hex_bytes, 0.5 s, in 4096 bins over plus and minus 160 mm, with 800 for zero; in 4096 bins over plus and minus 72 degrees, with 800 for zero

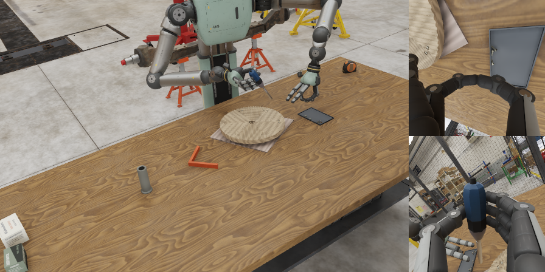R 141 764 1644, 70 -15 -70, -56 50 -67, 25, tips 0 -23 145, 23 19 147, 0 19 146, -23 19 146. L 386 947 1713, -25 94 -25, 87 33 35, 0, tips 0 9 129, 23 -92 137, 0 -5 131, -23 -95 136. Base. Camera 1801, -6 53 84, 99 11 0

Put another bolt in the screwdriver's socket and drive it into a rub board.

800800800800800800EB78008008008008008008008008008008008008A65CE84698A769C2EFFF800800800800800800800800800800800800800800800
